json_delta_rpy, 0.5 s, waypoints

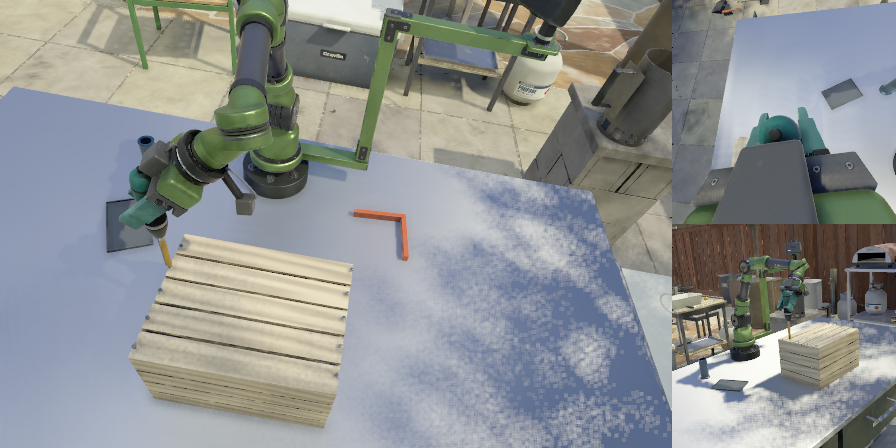R 446 -105 348, 12 -69 -71, -99 -17 0, 39. Camera 820 168 840, -64 1 -77, -13 98 12

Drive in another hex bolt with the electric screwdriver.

{"arm": {"position": {"x": -0.4, "y": 2.0, "z": -9.5}, "rotation": {"roll": 0.2, "pitch": 0.1, "yaw": 0.2}, "grip": 0.31}}
